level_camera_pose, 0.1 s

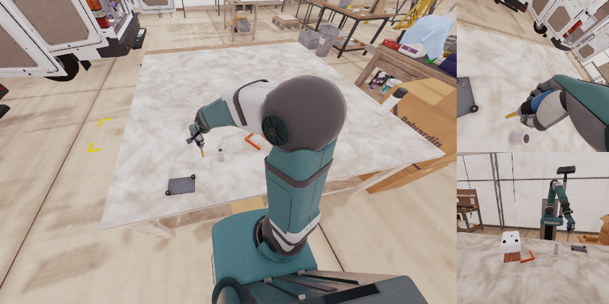R -137 555 471, 7 100 -3, -61 7 79, 28, tips 15 25 124, 23 68 125, 5 68 125. Base. Camera 800, 0 80 59, 100 0 0
R466639368507600497439507579028t500500500i500500500m500500500 B500500500

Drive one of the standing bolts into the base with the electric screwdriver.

R458646361507600498433507574013t502530489i498485495m500486495
